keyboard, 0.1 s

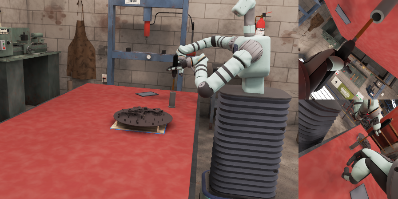R 255 350 2100, 0 100 0, -16 0 -99, 1, tips 15 29 90, 15 50 92, 6 37 62. L 137 248 1765, -86 13 -50, 47 -23 -85, 0, tips 20 -58 97, 17 -61 105, 4 -33 103. Base. Camera 501, 1 25 97, 100 -5 0

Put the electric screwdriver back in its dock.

R> x1 L> f2 s1
